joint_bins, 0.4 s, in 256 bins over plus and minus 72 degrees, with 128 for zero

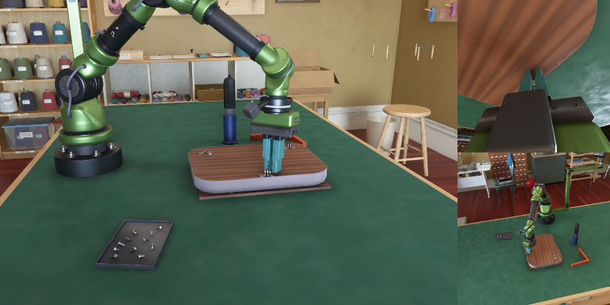R joints 24 42 -3 83 -21 65 -93, 433 -238 55, -5 -7 -100, 77 -63 0, 10. Camera 200 -1078 375, 15 94 -32, 99 -16 -1

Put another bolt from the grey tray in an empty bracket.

128 127 128 128 128 129 127 31
